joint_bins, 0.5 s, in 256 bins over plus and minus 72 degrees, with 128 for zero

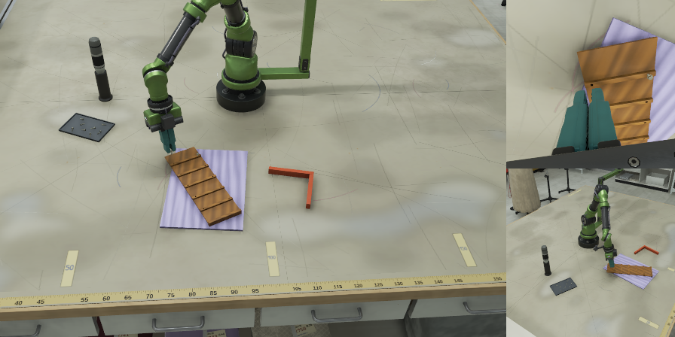R joints 19 25 -25 112 18 53 -104, 337 -226 76, 19 10 -98, -43 90 1, 6. Camera 1506 -97 1079, -73 7 -68, 8 100 2

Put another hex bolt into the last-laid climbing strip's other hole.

129 129 130 129 132 125 126 10
